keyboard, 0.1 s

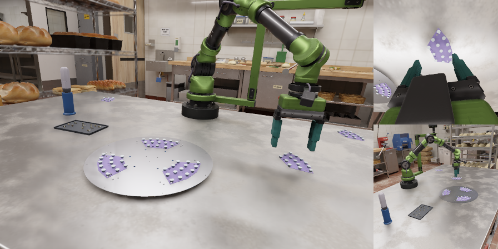R 285 207 531, 1 100 0, 98 -1 -18, 80. Camera 263, 2 30 95, 100 -5 0

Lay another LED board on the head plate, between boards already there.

> d4 f8 w2 q3
